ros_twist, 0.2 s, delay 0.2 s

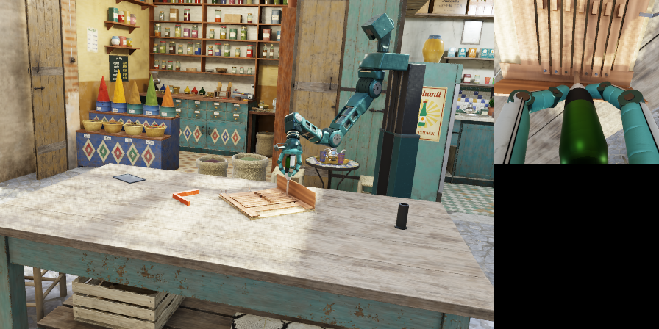R 543 257 130, 4 -2 -100, -13 -99 1, 23, tips 0 -19 151, 18 11 151, -18 10 150. Base. Camera 1077 2058 605, -18 -96 -23, -98 17 5

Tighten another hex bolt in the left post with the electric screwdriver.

twist: {linear: {x: 0.000, y: 0.000, z: 0.000}, angular: {x: 0.00, y: 0.00, z: 0.00}}
gripper: {position: 0.008}
thumb: {thumb_x: 0.000, thumb_y: 0.000, thumb_z: 0.000}
index: {index_x: 0.000, index_y: 0.000, index_z: 0.000}
middle: {middle_x: 0.000, middle_y: 0.000, middle_z: 0.000}
cmd_vel: {linear: {x: 0.000, y: 0.000}, angular: {z: 0.00}}
